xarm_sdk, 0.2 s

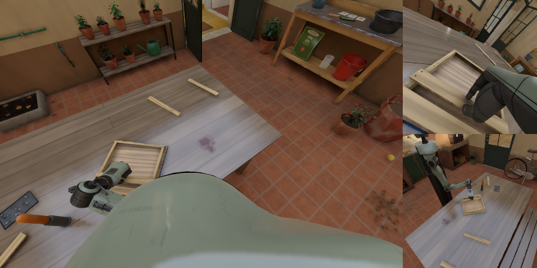R 421 326 65, 3 2 -100, 93 -36 2, 6, tips 20 36 147, 22 69 149, 9 54 77, -13 51 69. Base. Head -12 57. Camera 97 -17 836, 54 -12 -84, -21 -98 0
arm.set_servo_cartesian([421.0, 325.6, 64.8, 178.8, -1.9, 68.9])
arm.set_gripper_position(44)
arm.move_thumb(19.8, 36.3, 147.3)
arm.move_index(21.9, 69.0, 149.2)
arm.move_middle(8.8, 53.8, 77.2)
arm.move_ring(-13.4, 50.9, 68.5)
base.move(0.0, 0.0, 0.0)
head.move(-12.4, 56.7)

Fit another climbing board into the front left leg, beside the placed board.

arm.set_servo_cartesian([421.4, 327.7, 57.3, 178.9, -1.7, 69.2])
arm.set_gripper_position(8)
arm.move_thumb(19.8, 39.1, 147.0)
arm.move_index(21.9, 66.6, 148.4)
arm.move_middle(7.8, 53.8, 78.2)
arm.move_ring(-13.4, 50.9, 69.5)
base.move(0.1, 0.0, 0.0)
